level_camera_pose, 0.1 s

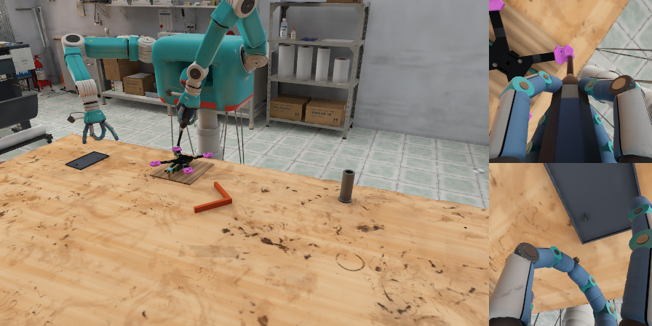R -604 550 1344, 14 98 -16, 17 13 98, 0, tips 0 -5 111, 76 0 122, 0 6 110, -75 0 122. L -240 456 1328, -32 94 14, -81 -35 47, 27, tips 0 20 122, 20 0 122, 0 -20 122, -20 0 122. Base. Camera 635, 0 44 90, 100 0 0
R349637586514598484517513598000t500500500i500500500m500500500r500500500 L440614582468594514419465547027t500500500i500500500m500500500r500500500 B500500500

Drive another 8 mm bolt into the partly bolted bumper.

R352637585519596482488521597000t500507495i501500500m500486486 L439612581467593515420464548012t500475484i465498474m500536473r535498474
